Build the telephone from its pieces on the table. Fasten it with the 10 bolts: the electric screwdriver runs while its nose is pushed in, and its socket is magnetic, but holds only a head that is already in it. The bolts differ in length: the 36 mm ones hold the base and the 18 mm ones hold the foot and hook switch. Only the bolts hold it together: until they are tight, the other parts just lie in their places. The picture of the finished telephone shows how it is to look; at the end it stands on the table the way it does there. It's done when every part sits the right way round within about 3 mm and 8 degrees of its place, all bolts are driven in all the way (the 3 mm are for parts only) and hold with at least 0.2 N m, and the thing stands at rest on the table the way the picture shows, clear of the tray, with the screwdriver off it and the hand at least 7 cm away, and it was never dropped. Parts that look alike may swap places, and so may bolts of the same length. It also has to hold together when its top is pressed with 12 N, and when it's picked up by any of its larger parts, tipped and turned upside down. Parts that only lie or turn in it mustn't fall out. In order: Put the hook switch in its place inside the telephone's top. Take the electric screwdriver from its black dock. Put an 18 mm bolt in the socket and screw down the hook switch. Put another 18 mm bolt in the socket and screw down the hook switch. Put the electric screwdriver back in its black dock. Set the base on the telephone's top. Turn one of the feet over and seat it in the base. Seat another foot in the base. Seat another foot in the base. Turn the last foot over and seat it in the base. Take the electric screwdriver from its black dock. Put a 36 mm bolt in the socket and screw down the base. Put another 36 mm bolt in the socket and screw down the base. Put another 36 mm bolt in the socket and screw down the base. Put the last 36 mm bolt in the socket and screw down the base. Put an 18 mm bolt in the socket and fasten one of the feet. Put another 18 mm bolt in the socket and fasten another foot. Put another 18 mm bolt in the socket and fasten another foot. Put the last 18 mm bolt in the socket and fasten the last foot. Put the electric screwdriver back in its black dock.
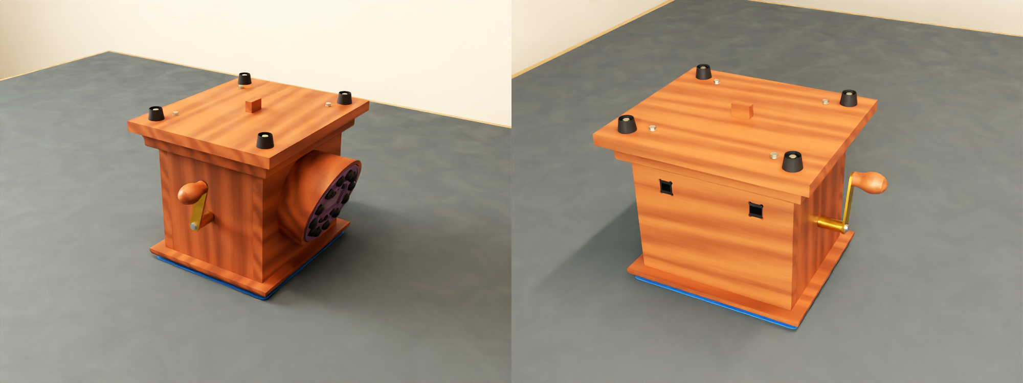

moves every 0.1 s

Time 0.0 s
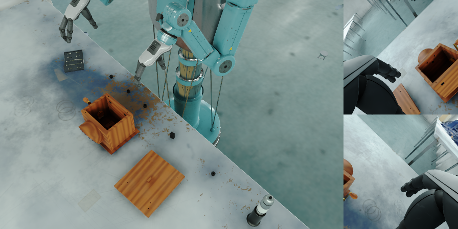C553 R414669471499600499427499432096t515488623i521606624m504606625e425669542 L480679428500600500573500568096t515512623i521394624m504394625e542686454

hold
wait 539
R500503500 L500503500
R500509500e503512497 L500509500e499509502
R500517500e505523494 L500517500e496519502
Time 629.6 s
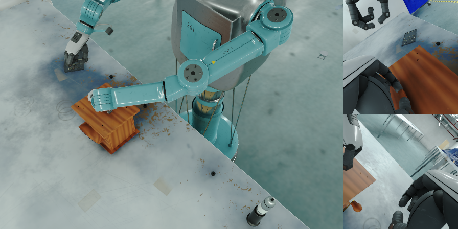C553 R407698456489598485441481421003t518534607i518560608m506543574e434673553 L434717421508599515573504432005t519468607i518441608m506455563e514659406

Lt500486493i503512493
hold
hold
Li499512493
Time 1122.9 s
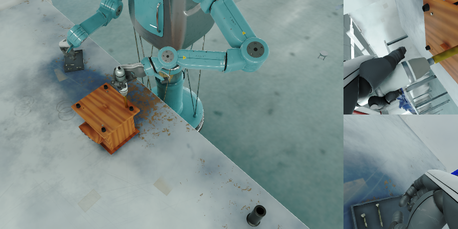C553 R370748523496600503422496562003t517534606i518560607m506544574e422708573 L448684410449537423584506447000t566404579i521470574m505470561e564662435

hold
hold
hold
L501505500
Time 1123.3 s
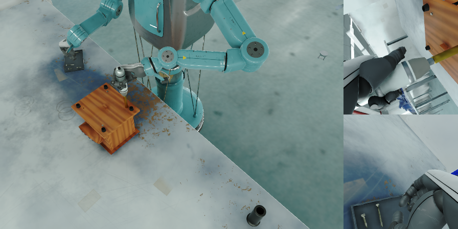C553 R370748523496600503422496562003t517534606i518560607m506544574e422708573 L448684410449537423584506447000t566404579i521470574m505470561e564662435

hold
hold
L500506499
hold
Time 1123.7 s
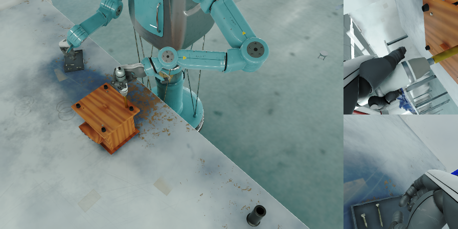C553 R370748523496600503422496562003t517534606i518560607m506544574e422708573 L448684410449537423584506447000t566404579i521470574m505470561e565662435

hold
hold
hold
hold
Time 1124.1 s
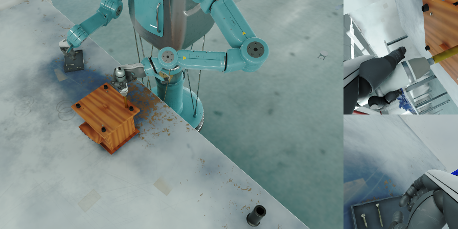C553 R370748523496600503422496562003t517534606i518560607m506544574e422708573 L448684410449537423584506447000t566404579i521470574m505470561e565662435

hold
L500506500
hold
hold
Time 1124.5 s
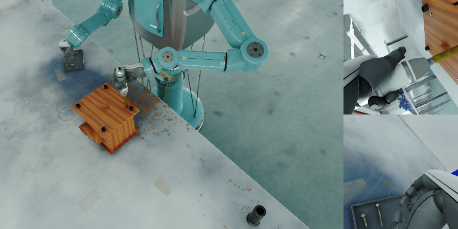C553 R370748523496600503422496562003t517534606i518560607m506544574e422708573 L448684411449537423584506447000t566404579i521470574m505470561e565663435

hold
hold
L501506499
hold
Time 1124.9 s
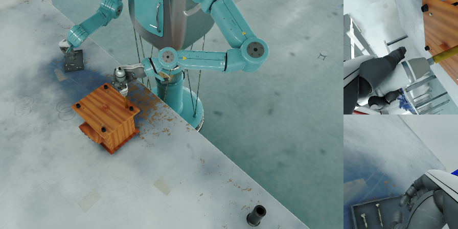C553 R370748523496600503422496562003t517534606i518560607m506544574e422708573 L448684411448537423584506447000t566404579i521470574m505470561e565663435

hold
hold
L500505500
hold
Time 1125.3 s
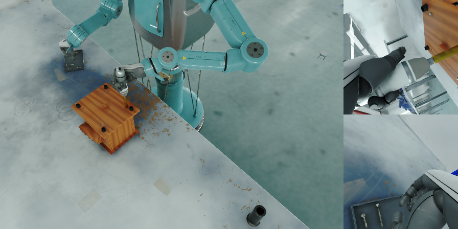C553 R370748523496600503422496562003t517534606i518560607m506544574e422708573 L448684410449537423585506447000t565404579i521470574m505471561e565663436

hold
hold
hold
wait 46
R499502499
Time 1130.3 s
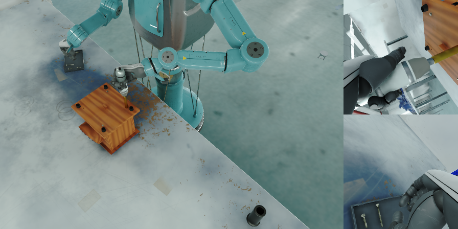C553 R370748523496600503422496562003t517534606i518560607m506544574e422708573 L448684410449537423584506447000t565404579i521470574m505471561e565663436

R499504498e503501496 L500504500
R497508496e507501491 L500503500
R496513494500501500500 L500501499
R496516493 L500499499
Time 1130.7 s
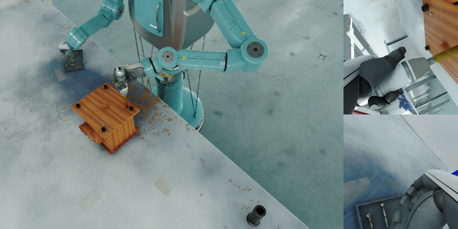C553 R369752522497600503422496563003t517534606i518560607m506544574e424708570 L448684410449537423584506447000t566404579i521470574m505471561e565662435

R496516494 L500496500
R497514496500500500500 L499493501
R499511498 L496489503
R500508500t500501500i500499500 L492485507500499500500
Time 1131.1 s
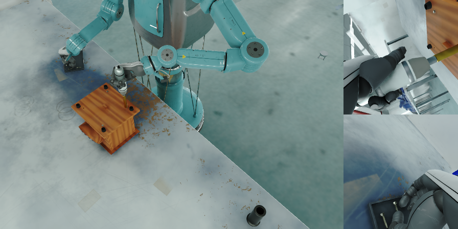C553 R368757520497600503423496563003t517534606i518560607m506544574e423708567 L448682410449537422585506447000t566404579i521470574m505470561e564662435

R500506500t500503499i500497499m500500498 L487488510500498500500
R500504500t501506498i501495498m500500497 L481489513500498500500
Rt501507497i501494497m500500497 L476490516500498500500
Rt501505498m500500497 L473490520500497499500
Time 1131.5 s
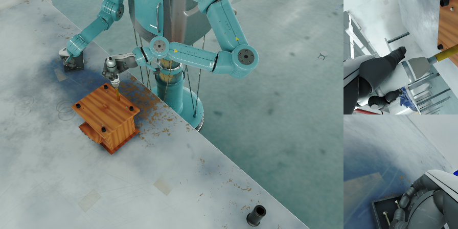C553 R368759520497600503423495563000t518539604i519556605m506543572e424708567 L440676415451536421586506449000t566404579i521470574m505470561e555669433

Rm500500497 L473491522501497499500
Rt500502500i500498500m500500497 L473490523501497500500
Rm500500497 L474491524501497500500
Rt500503500i500497500m500500497 L474491524500496500500
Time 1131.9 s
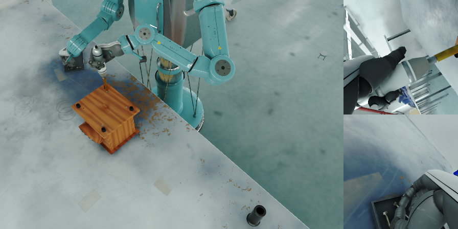C553 R368759520496600503423495563000t518540604i519555605m507544568e424708567 L429673424455537419588505453000t566404579i521470574m505470561e536679433

Ri500496499m500500497 L475491524500496500500
Rt500504499m500500497 L476491525500497500500
Ri501496499m500500497 L477492527500497500500
Rm500501498 L478492528501497500500
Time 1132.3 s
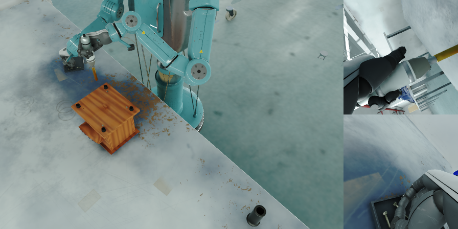C553 R368759520496600503423495563000t518541604i519554606m507544564e424708567 L419669434459536416591505458000t566405579i521470574m505470561e517685437

Ri501495499 L479492528501497500500
Rm500501499 L480492528500497500500
Rt500504498i500495498 L481492529500497500500
Rt501505498 L482492530501496499500
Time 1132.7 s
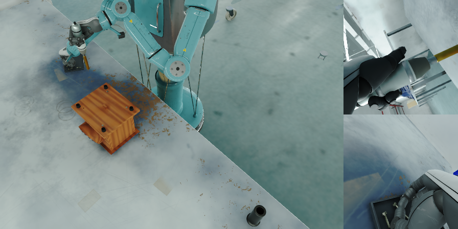C553 R368759520496600503423495563000t518541605i519554606m507545563e424708567 L410666446463536414592505462000t566405579i521470574m505470561e500686444

L483492531501496499500
R501502500 L484492532500497500500
Rt500503499i500497498 L485492532500497500500
R501501500t500501500i500498499m500500502 L487493530
